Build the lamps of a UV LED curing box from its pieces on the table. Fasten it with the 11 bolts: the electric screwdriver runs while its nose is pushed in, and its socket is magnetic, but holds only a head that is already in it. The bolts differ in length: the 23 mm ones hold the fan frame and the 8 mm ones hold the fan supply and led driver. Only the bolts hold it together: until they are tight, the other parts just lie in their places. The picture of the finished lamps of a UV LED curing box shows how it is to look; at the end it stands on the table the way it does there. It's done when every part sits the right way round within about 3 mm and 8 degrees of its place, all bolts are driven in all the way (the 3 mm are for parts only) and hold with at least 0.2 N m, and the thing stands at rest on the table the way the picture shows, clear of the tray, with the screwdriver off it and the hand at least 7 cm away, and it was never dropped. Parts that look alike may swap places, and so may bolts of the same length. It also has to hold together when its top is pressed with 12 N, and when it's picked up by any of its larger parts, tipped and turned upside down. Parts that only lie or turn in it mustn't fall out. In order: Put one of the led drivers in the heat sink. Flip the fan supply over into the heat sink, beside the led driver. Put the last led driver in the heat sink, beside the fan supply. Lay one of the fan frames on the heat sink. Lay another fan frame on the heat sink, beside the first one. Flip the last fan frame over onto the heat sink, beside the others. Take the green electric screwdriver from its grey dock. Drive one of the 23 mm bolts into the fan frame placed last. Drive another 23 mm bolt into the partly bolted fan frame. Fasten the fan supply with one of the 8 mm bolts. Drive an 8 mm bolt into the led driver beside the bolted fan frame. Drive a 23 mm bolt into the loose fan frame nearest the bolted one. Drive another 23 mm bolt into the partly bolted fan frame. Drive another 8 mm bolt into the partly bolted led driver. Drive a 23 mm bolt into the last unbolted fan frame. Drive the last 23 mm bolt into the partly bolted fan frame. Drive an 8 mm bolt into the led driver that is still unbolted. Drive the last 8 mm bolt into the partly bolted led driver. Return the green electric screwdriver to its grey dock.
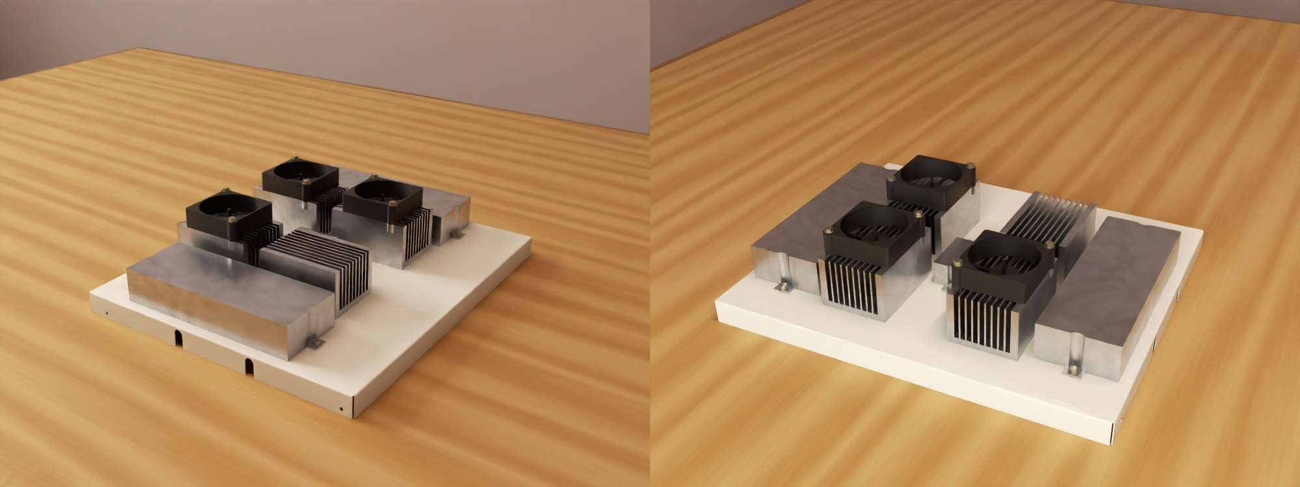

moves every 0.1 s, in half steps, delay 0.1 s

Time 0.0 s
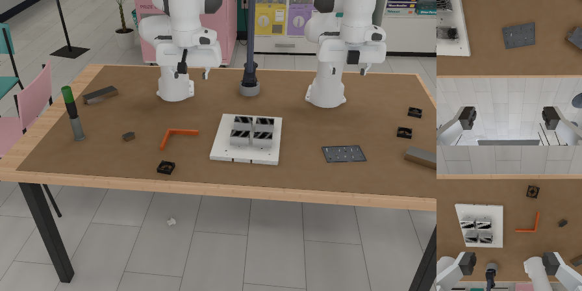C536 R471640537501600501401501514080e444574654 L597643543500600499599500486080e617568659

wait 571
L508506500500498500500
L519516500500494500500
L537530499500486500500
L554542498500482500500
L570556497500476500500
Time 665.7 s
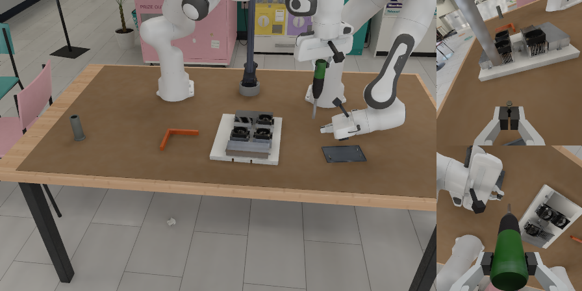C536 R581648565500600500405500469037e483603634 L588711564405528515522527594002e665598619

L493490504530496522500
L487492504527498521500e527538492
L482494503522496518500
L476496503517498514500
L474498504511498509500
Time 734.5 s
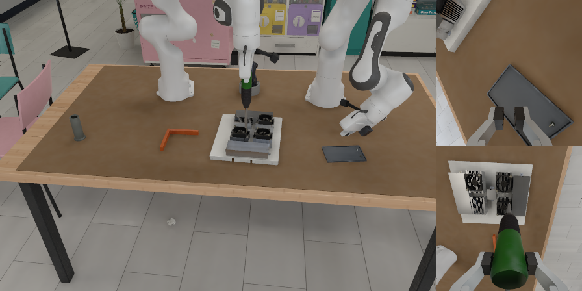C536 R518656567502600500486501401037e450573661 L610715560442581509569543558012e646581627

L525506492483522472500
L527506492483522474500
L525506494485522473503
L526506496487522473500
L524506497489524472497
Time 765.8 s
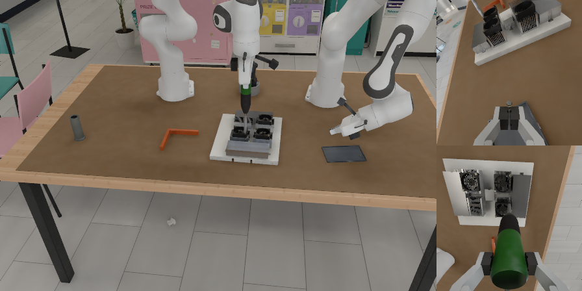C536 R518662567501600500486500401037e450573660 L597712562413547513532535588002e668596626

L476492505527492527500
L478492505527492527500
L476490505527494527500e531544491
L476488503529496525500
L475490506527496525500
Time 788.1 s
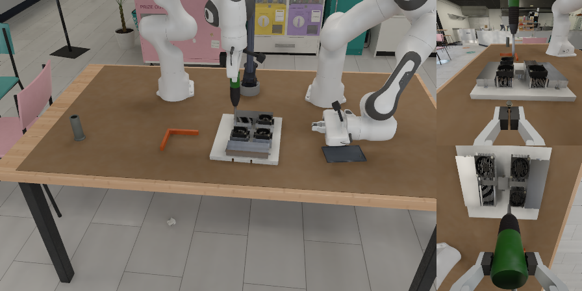C536 R508662581502600500485501401037e450570678 L580708566401501515515500599002e678615619

R499488498
R499490498
hold
hold
hold
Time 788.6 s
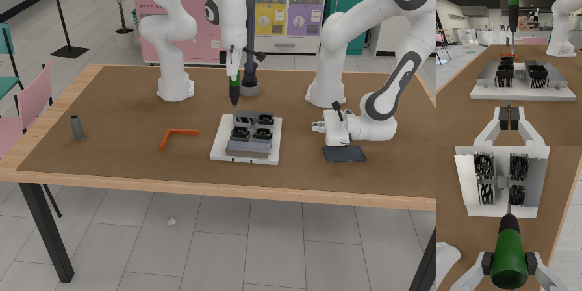C536 R508661581502600500486500401037e450570679 L580708566401501515515500599002e678615619

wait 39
R503496501
hold
hold
hold
hold
hold
R500498500
R500500500
R500504500
R500506500
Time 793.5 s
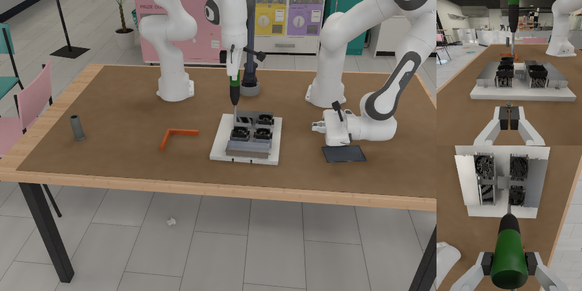C536 R509661581502600500486500401037e450570679 L580708566401501515515500599002e678615619

R500506500
R500504500
R500504500
R500504500
R500506500
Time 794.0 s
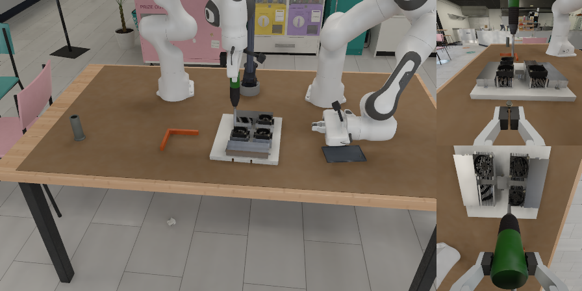C536 R509662581502600500486500401037e450570678 L580708566401501515515500599002e678615619

hold
hold
hold
hold
hold
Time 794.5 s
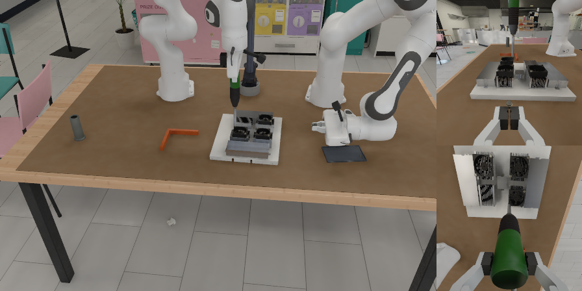C536 R509662581502600500486500401037e450570678 L580708566401501515515500599002e678615619

hold
hold
hold
R498506501
hold
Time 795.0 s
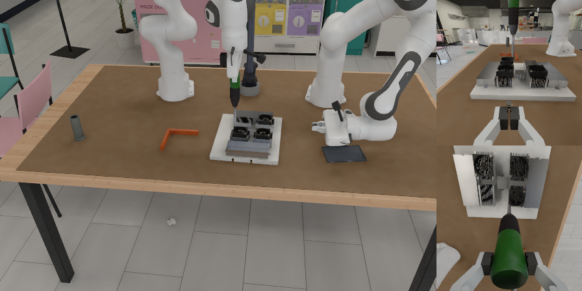C536 R509662581502600500486500401037e450570678 L580708566401501515515500599002e678615619

hold
hold
hold
hold
hold
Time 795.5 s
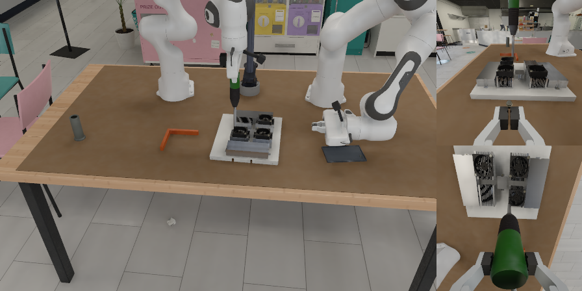C536 R509663581502600500486500401037e450570678 L580708566401501515515500599002e678615619

R500504500
hold
hold
R498504501500500500500
hold
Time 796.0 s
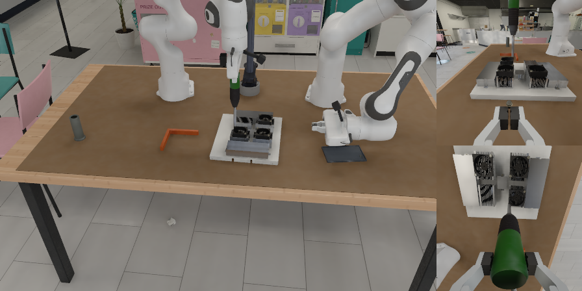C536 R509663581502600500486500401037e450570678 L580708566401501515515500599002e678615619

R500504500
hold
hold
hold
hold
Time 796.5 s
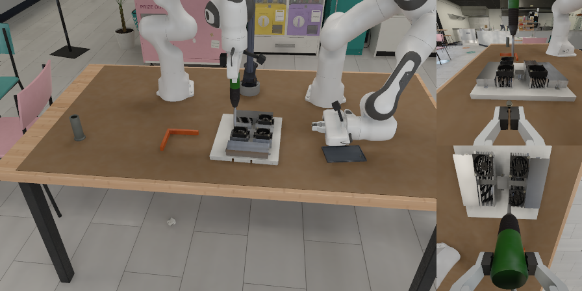C536 R509663580502600500486500401037e450570677 L580708566401501515515500599002e678615619

hold
hold
hold
hold
hold
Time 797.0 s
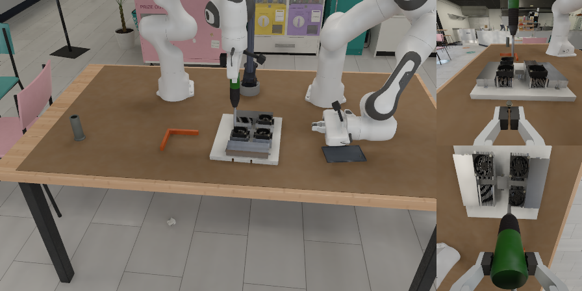C536 R509663580502600500486500401037e450570677 L580708566401501515515500599002e678615619

hold
hold
hold
hold
hold
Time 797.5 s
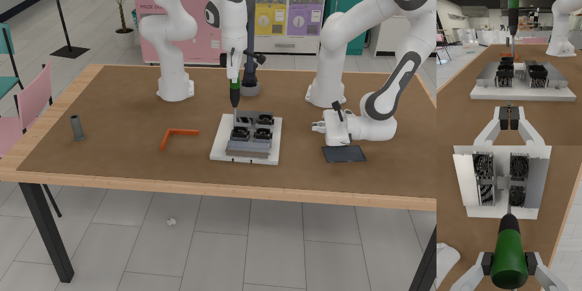C536 R509663580502600500486500401037e450570677 L580708566401501515515500599002e678615619

hold
R500506500
hold
hold
R499504503
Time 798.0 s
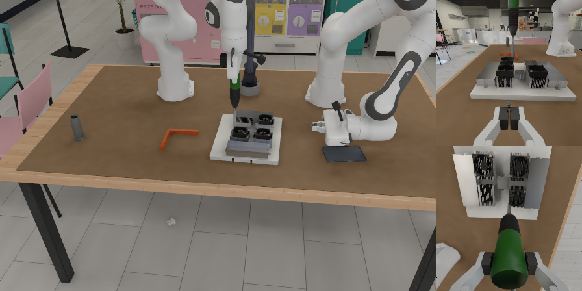C536 R509663580502600500486501401037e450570677 L580708566401501515515500599002e678615619

hold
hold
R501506502
hold
hold
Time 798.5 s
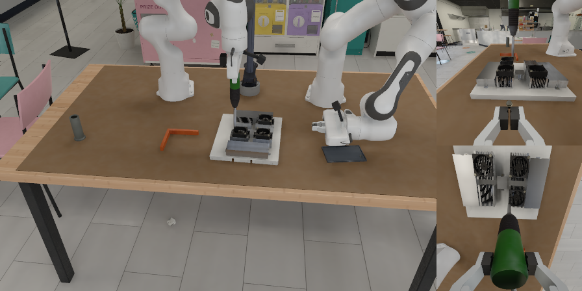C536 R509663581502600500485500401037e450570677 L580708566401501515515500599002e678615619

R498506501
hold
hold
R501506502
hold
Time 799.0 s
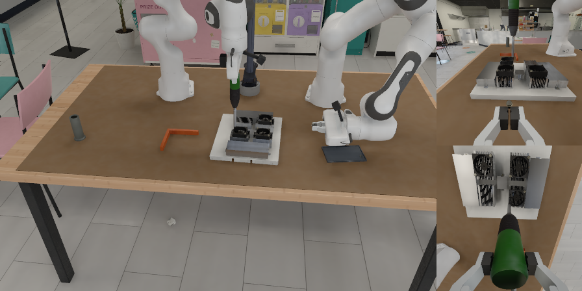C536 R509664581502600500486500401037e450570677 L580708566401501515515500599002e678615619

hold
hold
hold
R498506501
hold
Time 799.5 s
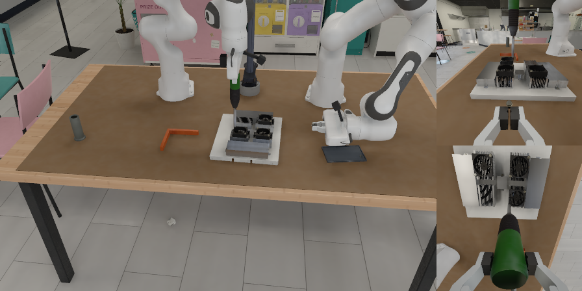C536 R509664581502600500486500401037e450570677 L580708566401501515515500599002e678615619

R500508500
hold
hold
hold
hold
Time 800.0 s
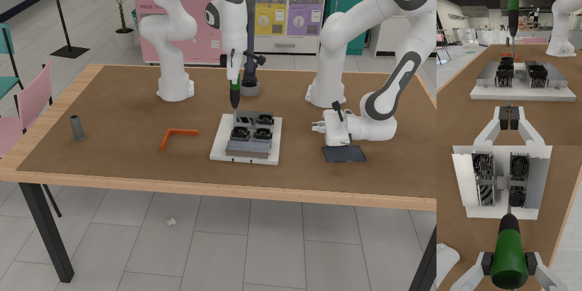C536 R509664581502600500486500401037e450570677 L580708566401501515515500599002e678615619

hold
R501504502
hold
R501506502
hold
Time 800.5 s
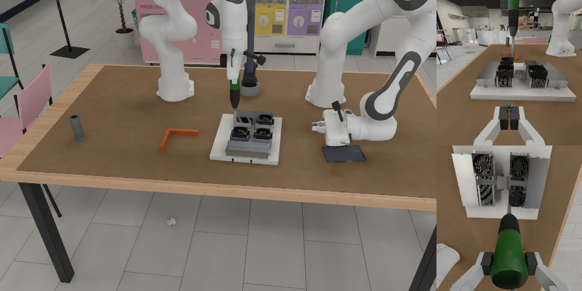C536 R509664581501600500486500401037e450570677 L580708566401501515515500599002e678615619

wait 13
R501504502
R500502500
R500496500
R498492501
R499488503
R503482501500502500500
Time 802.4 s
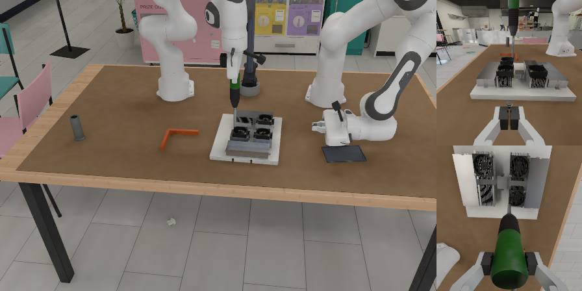C536 R509663581502600500486500401037e450570677 L580708566401501515515500599002e678615619

R514478498500506500500
R527480494500512500500
R549480489500520500500
R567480486500528500500
R576482483500532500500
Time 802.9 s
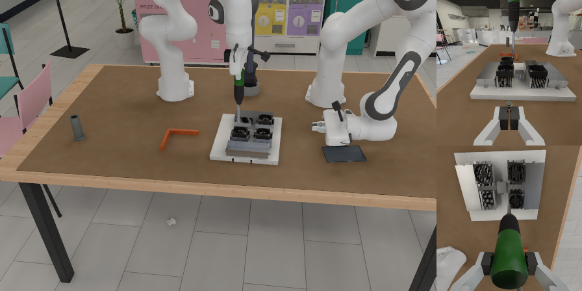C536 R514659580502600500476500403037e451570675 L580708566401501515515500599002e678615619

R580484481500534500500
R582484481499536498500
R584482480499536498500
R586482482499536498500
R587484483501536497500
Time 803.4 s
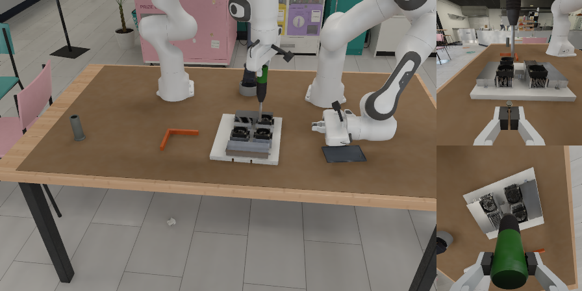C536 R535655575501600499447500415037e453574659 L580708566401501515515500599002e678615619

R585486484499536498500
R583486483499536498500
R585486484499534498500
R587486483499534498500
R587486483500536500500
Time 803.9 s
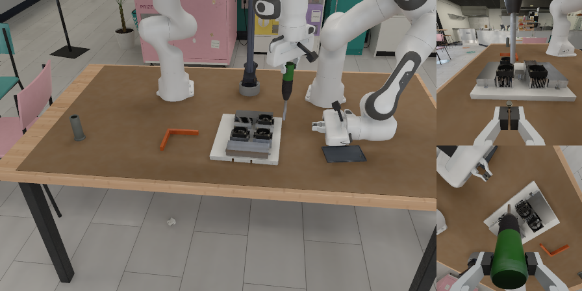C536 R557651570501600499421500438037e462583643 L580708566401501515515500599002e678615619

R585486482499536498500
R576486483497532499500
R564486484497526499500
R545490490499518498500
R527492492499510498500
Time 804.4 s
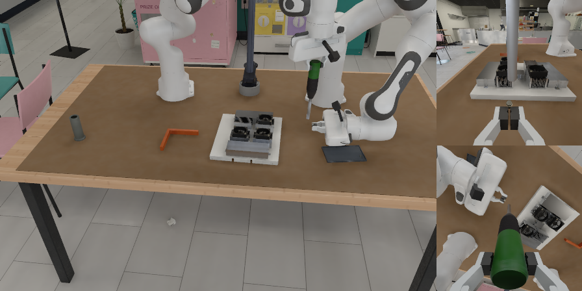C536 R578648566500600499406500465037e478599635 L580708566401501515515500599002e678615619

hold
R504496501500502500500 L500500500
hold
hold
hold
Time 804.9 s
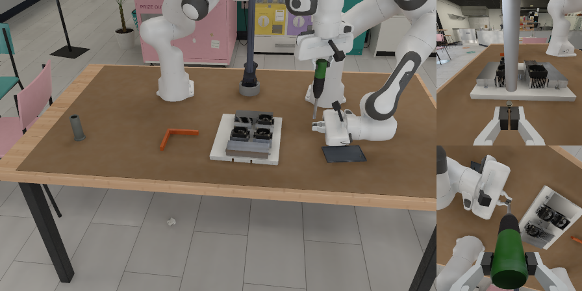C536 R581648565501600499405500470037e482603634 L580708566401501515515500599002e678615619

hold
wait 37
R500500500
R499500498
R499504498
R499510498
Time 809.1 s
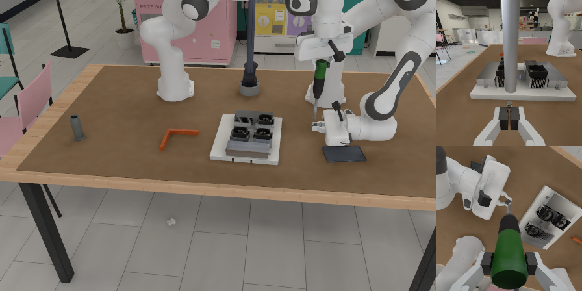C536 R581648565501600499405500470037e482603634 L580708566401501515515500599002e678615619

R499514498
R497514499
R497510499
R498506501 L500498500
hold
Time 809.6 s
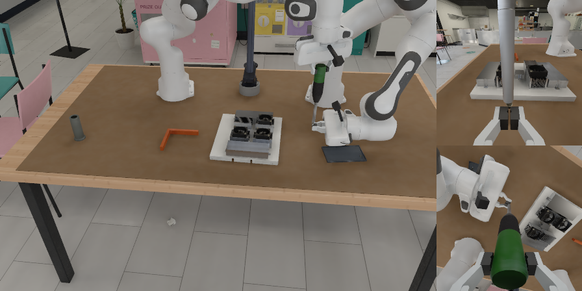C536 R581652564501600499405500470037e482603634 L580708566401501515515500599002e678615619

R501498502
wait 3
R500498500
hold
R500502500
R500504500
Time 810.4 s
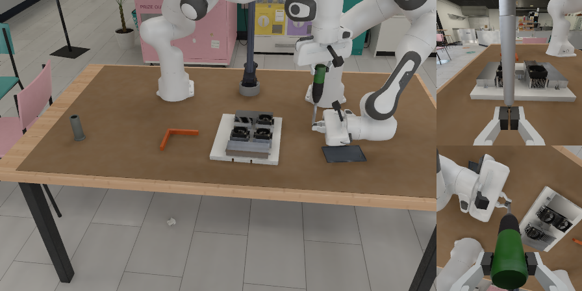C536 R581652565501600499405500470037e481603634 L580708566401501515515500599002e678615619

R500506500
R500504500 L500500500
R500506500
hold
hold
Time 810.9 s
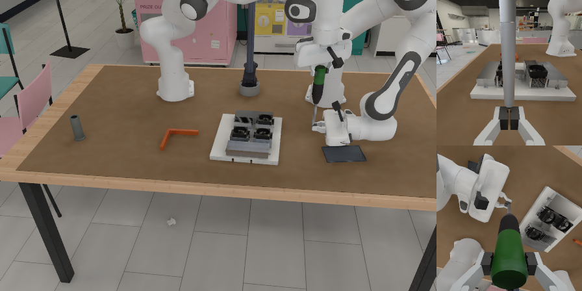C536 R581653565501600499405500470037e481603634 L580708566401501515515500599002e678615619

hold
hold
hold
hold
hold
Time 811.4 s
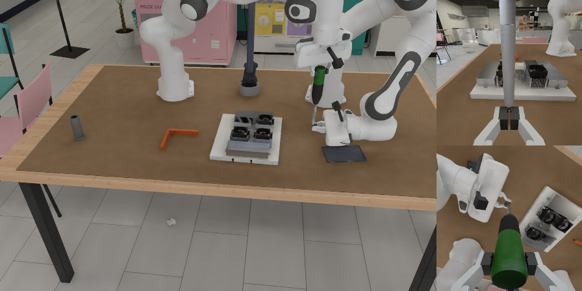C536 R581654565500600499405500470037e481603634 L580708566401501515515500599002e678615619

hold
hold
Re506494513
hold
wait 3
R499502498500496500500
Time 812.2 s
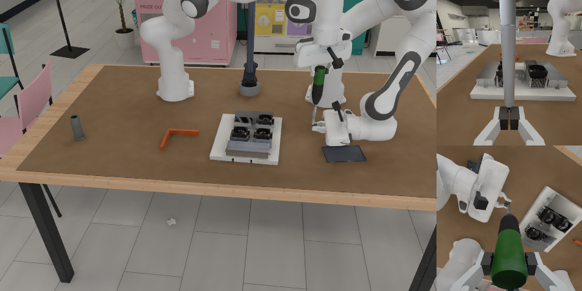C536 R581654565500600499405500470037e483602635 L580708566401501515515500599002e678615619

R499504498500490500500
R499504498499484498500
R500504500499478498500
R502502499500470500500
R503502501498466501500
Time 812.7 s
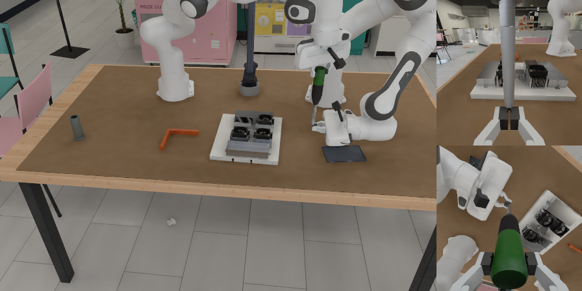C536 R581654565501600499409501459037e482602635 L580708566401502515515500599002e678615619

R502502499497464499500
R500500500499464498500
R500502500500464500500
R503502501500464500500
R503502501500464500500
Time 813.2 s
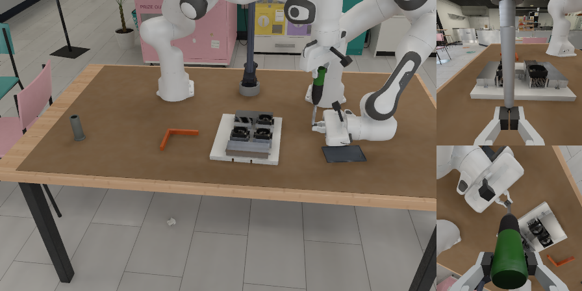C536 R581654565501600500427501432037e481602634 L580708566401501515515500599002e678615619

R502502499499464498500
R502502499499464498500
R502502499499464498500
R502502499499464498500
R502502499499464498500
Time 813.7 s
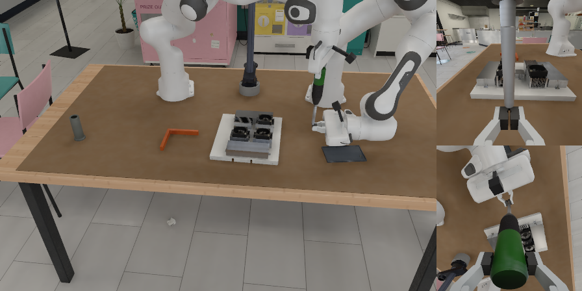C536 R582654565501600500454501411037e481603633 L580708566401501515515500599002e678615619

R502502499499466498500
R502502499499470498500
R502502499499476498500
R503502501499482498500
R502500499499490498500
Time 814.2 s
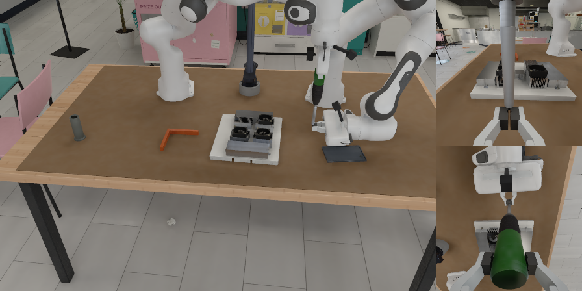C536 R582654565502600501481501402037e481604632 L580708566401501515515500599002e678615619

hold
hold
hold
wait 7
L498498501501500502512
hold
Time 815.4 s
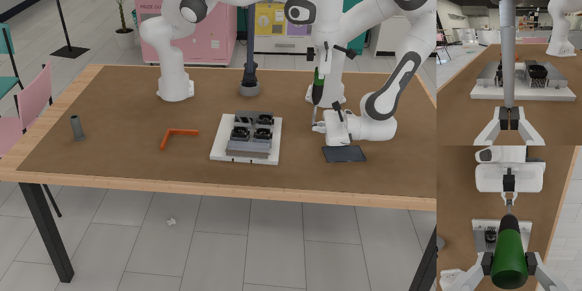C536 R582654565502600501486501401037e481604632 L580708566401501515515500599002e678615619

hold
R501500502 L502500499
hold
hold
hold
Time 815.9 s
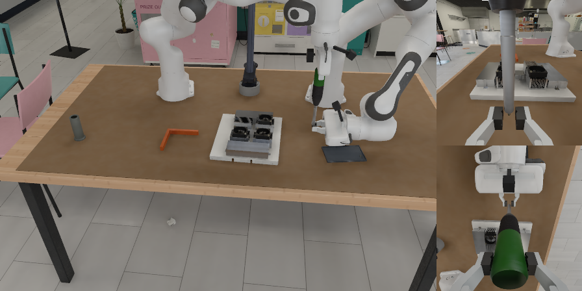C536 R582655565502600501486501401037e480603632 L580708566401500515515500599014e678615619

hold
R500494500 L502500499
R500492500 L508500498
R491490499 L520502496499500498500e505500511
R479490494 L531502492497500497500
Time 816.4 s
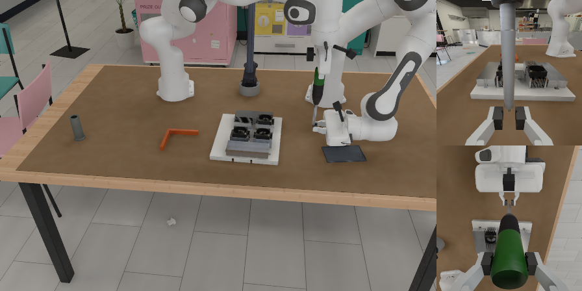C536 R582654565502600501486501401037e480603632 L581708566401501515515500599014e678615619

R459492483 L537502493492500494500
R438498477 L537504493486502490500
R420502470 L533506492480502483497
R410506465 L526506490475504479507
R405508464 L524506488471504475500
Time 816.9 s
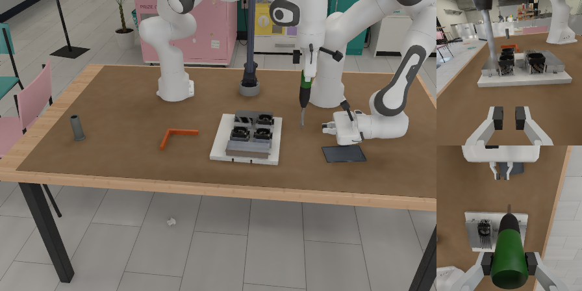C536 R567654560503600500486501401037e471596633 L590709564402512515516511598014e678611622

R403508465 L522508489471506475500
R413514470 L524508488471506475500
R430528476 L524506488473508475500
R452546486499500503500e475496495 L526506488473508473500
R471556494 L524508488473510473500
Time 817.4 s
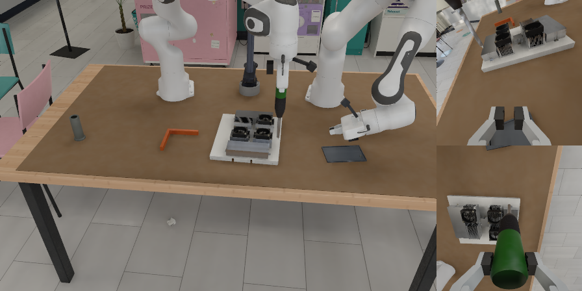C536 R545660552503600500486501401037e459588635 L597711560408537514527531591011e672601625

R487556500 L522508489473512475500
R496548501 L522506489473514475500
R497534499 L522506489473514475500
R500520500 L522508489475514474500e472474504
L522508491477516474500
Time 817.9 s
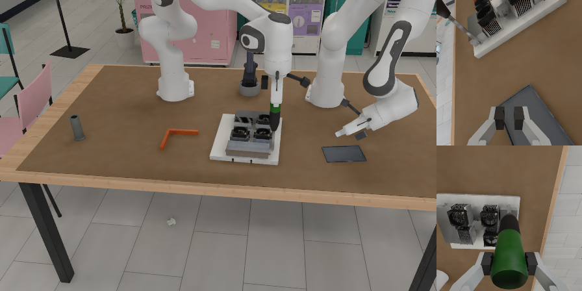C536 R543673552502600500486500401037e457590632 L603712557421560512545544577011e664593626

R500498500 L524508488477516474500
L526508488477518474500
L526508488479518473500
L526506488481520472500
L524506488481522472500
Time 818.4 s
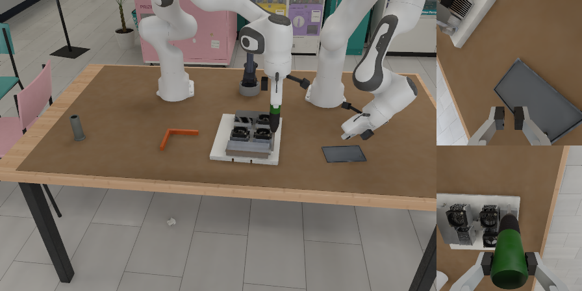C536 R543673552502600500486500401037e457590632 L609714554440579509567544559011e656587626

L524506488481522472500
L524506488483522472500
L524506488485522473500
L526508488485522473500
L526508490485524473500
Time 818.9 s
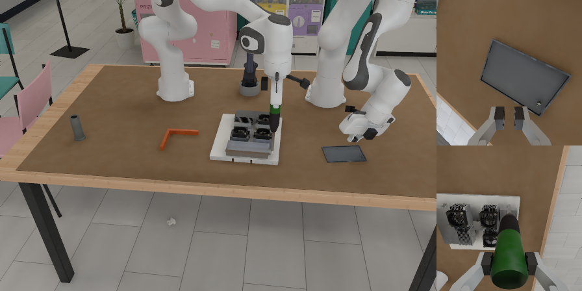C536 R543673552502600500485500401037e457590632 L616716551462592506587533537011e646582625

L524506488487524473500
L526506488489524470500
L526506488491526471500
L524508490494524473500
L522514491492520475500
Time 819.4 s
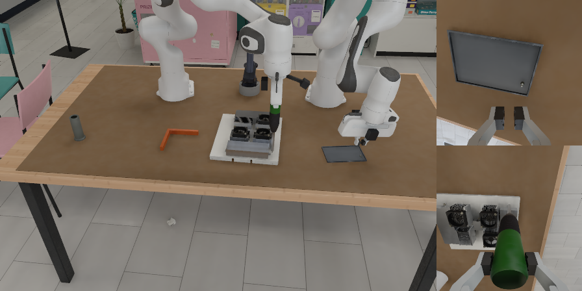C536 R543673552502600500485500401037e457590632 L622718548487599502598512512011e638581622

L517520493494516481500
L509526495496510489500
L503526497498506494500
L502522499
L502512499499500498500
